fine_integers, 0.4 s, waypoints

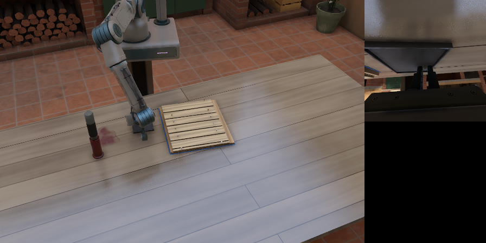R 454 -22 18, -74 -21 -64, 27 -96 0, 10. Base. Camera 1711 56 1097, -74 8 -66, 12 99 0
45448,-2156,1836,27185,3788,-12699,1019,0,0,0

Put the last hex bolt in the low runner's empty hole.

45407,-2170,1630,27216,3797,-12661,723,0,3,1
